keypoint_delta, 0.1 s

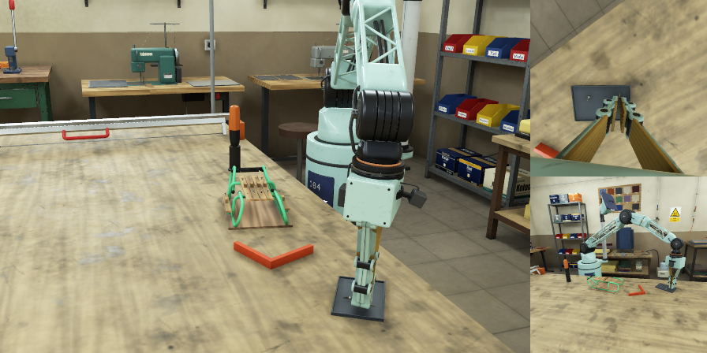R 188 510 907, -4 100 2, -37 0 -93, 6. Base. Camera 547, 0 30 95, 100 -1 0

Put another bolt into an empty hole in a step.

R508479523475497504479497515 B500500500
